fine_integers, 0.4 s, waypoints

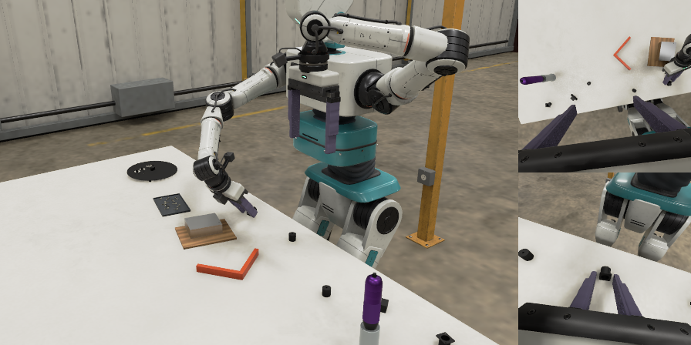R 354 -39 20, -62 -17 -77, -26 97 0, 38. L 394 342 375, 0 0 -100, 0 -100 0, 128. Base. Camera 1081 1237 751, -48 -79 -38, -85 52 -2
35371,-3916,2036,3154,-24278,1170,3756,39357,34181,37543,-31400,37,1,12800,0,0,0

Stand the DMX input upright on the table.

35371,-3918,2336,3166,-24285,1173,0,39360,34162,37519,-31397,37,-1,12800,-1,4,4
